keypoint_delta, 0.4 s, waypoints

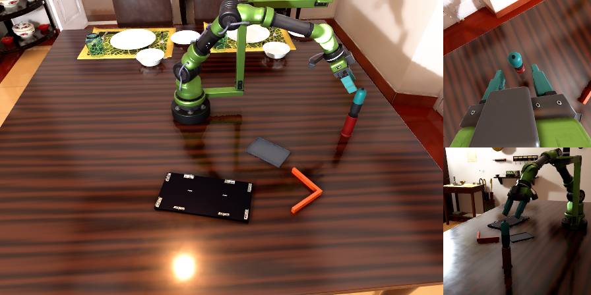R 465 629 967, 60 79 -14, -22 0 -98, 60. Camera 865, 0 70 71, 100 0 0

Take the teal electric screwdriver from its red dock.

R558579492500500500500500500
